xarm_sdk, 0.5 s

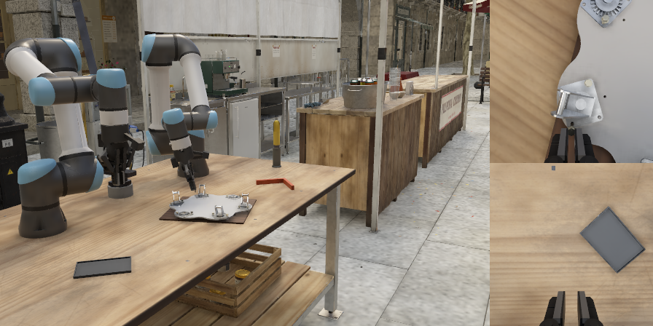R 429 -430 232, 0 -1 -100, 0 -100 1, 12. L 301 85 66, 18 12 -98, 56 -83 0, 6. Camera 1423 -1412 576, -49 84 -23, 86 50 -2
right.set_servo_cartesian([429.3, -430.1, 231.9, 179.7, 0.2, -0.1])
right.set_gripper_position(120)
left.set_servo_cartesian([301.3, 85.2, 65.9, 180.0, -12.8, 34.2])
left.set_gripper_position(59)

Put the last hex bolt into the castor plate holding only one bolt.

right.set_servo_cartesian([429.3, -429.9, 231.8, 179.7, 0.1, -0.1])
left.set_servo_cartesian([302.5, 84.7, 58.4, 180.0, -12.8, 34.2])
left.set_gripper_position(1)
